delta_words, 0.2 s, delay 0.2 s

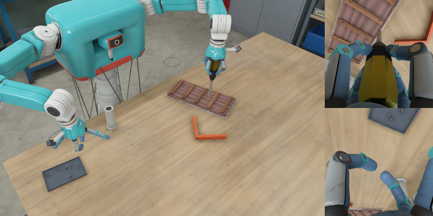R -291 778 650, 13 99 7, -12 -6 99, 12, tips 0 -13 111, 96 0 109, 0 13 111, -96 0 109. L 216 686 975, -1 100 -2, 72 0 -70, 26, tips 0 21 120, 21 0 121, 0 -19 120, -19 0 120. Base. Camera 903, 0 68 73, 100 0 0

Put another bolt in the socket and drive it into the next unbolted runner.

R left 37 down 60 near 50 tipnear 1 cw 34 tipleft 7 open 1t500500500i500500500m500500500r500500500 L right 2 down 15 near 1 tipaway 1 tipright 1 close 15t501475484i461505468m505532475r534505474
